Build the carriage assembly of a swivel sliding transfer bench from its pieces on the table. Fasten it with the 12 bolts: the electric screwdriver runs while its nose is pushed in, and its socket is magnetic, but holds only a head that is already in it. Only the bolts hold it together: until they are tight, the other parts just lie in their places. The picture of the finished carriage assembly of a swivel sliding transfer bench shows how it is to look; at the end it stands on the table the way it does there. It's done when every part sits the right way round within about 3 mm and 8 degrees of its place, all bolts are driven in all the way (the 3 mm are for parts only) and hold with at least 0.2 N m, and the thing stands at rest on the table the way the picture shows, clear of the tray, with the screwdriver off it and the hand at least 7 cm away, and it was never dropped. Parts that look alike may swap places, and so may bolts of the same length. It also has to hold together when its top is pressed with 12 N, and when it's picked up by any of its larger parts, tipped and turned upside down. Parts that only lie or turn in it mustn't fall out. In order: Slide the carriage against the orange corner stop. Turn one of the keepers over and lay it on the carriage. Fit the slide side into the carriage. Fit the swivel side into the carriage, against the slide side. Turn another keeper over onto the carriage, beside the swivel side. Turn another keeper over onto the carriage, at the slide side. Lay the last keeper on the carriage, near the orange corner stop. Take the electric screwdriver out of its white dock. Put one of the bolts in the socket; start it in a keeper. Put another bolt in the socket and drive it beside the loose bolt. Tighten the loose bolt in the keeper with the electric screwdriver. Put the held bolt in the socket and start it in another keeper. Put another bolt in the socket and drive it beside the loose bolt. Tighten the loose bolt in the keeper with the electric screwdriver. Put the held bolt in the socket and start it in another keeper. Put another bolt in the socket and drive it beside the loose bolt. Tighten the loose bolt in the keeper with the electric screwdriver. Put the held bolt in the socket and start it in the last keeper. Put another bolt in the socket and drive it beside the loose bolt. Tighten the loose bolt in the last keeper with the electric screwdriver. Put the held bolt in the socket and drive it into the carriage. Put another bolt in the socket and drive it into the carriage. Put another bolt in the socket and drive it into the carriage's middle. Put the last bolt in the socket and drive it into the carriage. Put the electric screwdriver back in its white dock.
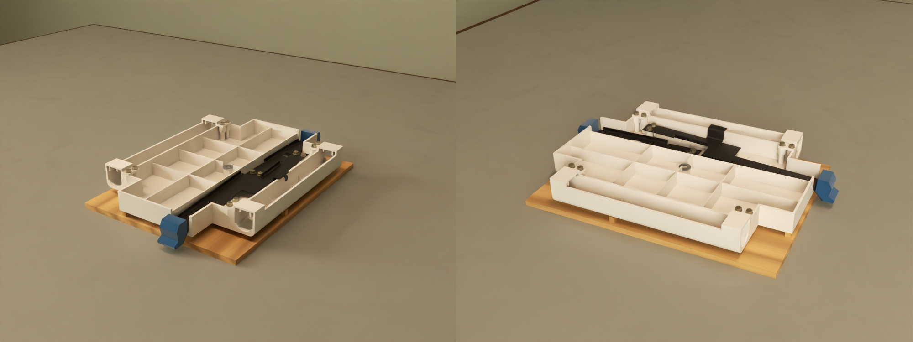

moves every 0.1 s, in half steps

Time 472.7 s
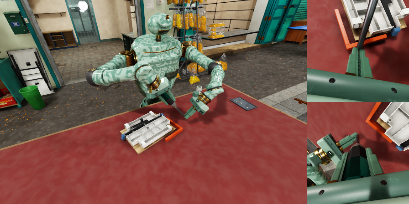C534 R518602395556582510417555510033e420571412 L538632397434574488480498598002e599589472

R500496500
R500496500
hold
hold
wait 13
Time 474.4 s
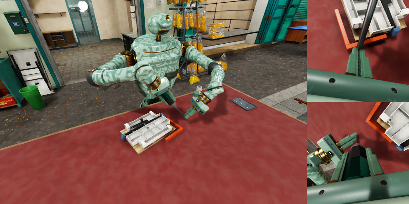C534 R518602394556582511417555510033e420571412 L538632397434574488480498598002e599589472

L499498503500502500514
L498500501500500500508
hold
R498496501 L501500502
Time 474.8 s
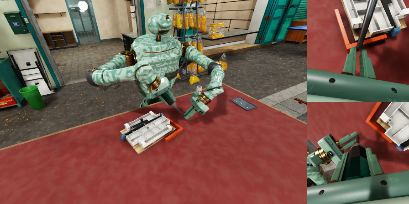C534 R518602394556583510417555510033e420571412 L538632397434574488480498598009e599589472

R496494500 L504502502
R492490502 L514506508499502498500
R489484504499500503500 L527508515500502496500
R484484509500500507500 L543506526500502493500
